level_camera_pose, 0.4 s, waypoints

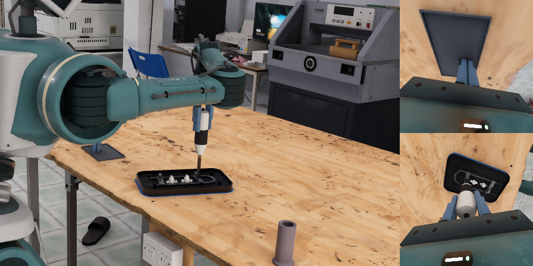R 33 413 1479, 0 100 1, -67 0 -74, 37. L -311 575 1708, -12 96 24, -91 0 -42, 2. Base. Camera 592, 2 28 96, 100 -6 0
R508603620500600501433500426037 L422644677488596524409500458002 B500500500

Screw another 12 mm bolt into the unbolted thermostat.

R508605620500600501433500426000 L422644677488596524409500458003
